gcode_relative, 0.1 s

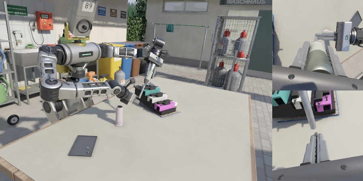R 476 33 116, 21 80 -56, 97 -26 -1, 2. L 503 115 267, 4 -50 -86, -45 -78 44, 34. Base. Camera 963 -850 526, -46 83 -32, 86 51 7

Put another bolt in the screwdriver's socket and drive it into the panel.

T1 G91 G1 X0.1 Y0.0 Z0.4 A0.0 B0.0 C0.0 S0.1
T2 G91 G1 X0.3 Y-1.4 Z-2.7 A0.0 B0.0 C0.0 S23.7
